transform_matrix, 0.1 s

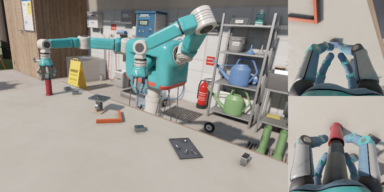R 596 -443 128, 0 1 -100, -98 20 1, 48, tips 0 -30 123, 30 0 122, 0 31 122, -31 0 123. L 394 269 179, 0 -1 -100, -94 -34 0, 16, tips 0 15 123, 15 0 123, 0 -15 123, -15 0 123. Base. Camera 1041 986 470, -66 -69 -31, -73 68 6
right matrix: -0.205 -0.979 -0.003 0.596 -0.979 0.205 0.013 -0.443 -0.012 0.005 -1.000 0.128; gripper: 0.048; thumb: 0.000 -0.030 0.123; index: 0.030 0.000 0.122; middle: 0.000 0.031 0.122; ring: -0.031 0.000 0.123
left matrix: 0.343 -0.939 0.000 0.394 -0.939 -0.343 -0.007 0.269 0.007 0.002 -1.000 0.179; gripper: 0.016; thumb: 0.000 0.015 0.123; index: 0.015 0.000 0.123; middle: 0.000 -0.015 0.123; ring: -0.015 0.000 0.123
base: 0.000 0.000 0.000

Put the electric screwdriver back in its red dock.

right matrix: -0.203 -0.979 -0.009 0.595 -0.979 0.203 0.011 -0.443 -0.009 0.011 -1.000 0.126; gripper: 0.057; thumb: 0.000 -0.035 0.123; index: 0.035 0.000 0.123; middle: 0.000 0.035 0.123; ring: -0.036 0.000 0.123
left matrix: 0.344 -0.939 0.001 0.394 -0.939 -0.344 -0.007 0.269 0.007 0.002 -1.000 0.179; gripper: 0.017; thumb: 0.000 0.014 0.123
